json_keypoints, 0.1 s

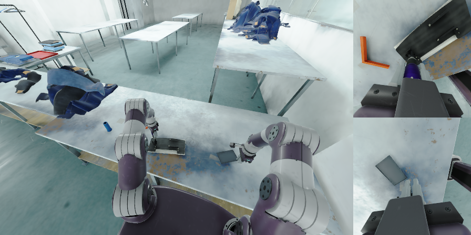R 463 -258 178, 0 0 -100, -99 -11 0, 9. L 501 367 157, 1 -1 -100, -58 -81 0, 37. Base. Camera 20 25 913, 67 22 -71, 31 -95 0
{"right": {"points": [463.1, -258.9, 297.6, 477.6, -256.9, 177.7, 449.2, -260.0, 177.6]}, "left": {"points": [498.9, 368.8, 277.0, 484.1, 344.2, 157.0, 517.3, 390.5, 157.0]}, "base": [0.0, 0.0, 0.000]}

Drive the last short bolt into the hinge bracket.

{"right": {"points": [463.2, -258.7, 297.6, 478.1, -256.7, 177.7, 449.0, -259.8, 177.6]}, "left": {"points": [498.7, 368.7, 274.0, 494.5, 358.9, 154.0, 506.2, 375.2, 153.9]}, "base": [0.0, -0.1, 0.000]}
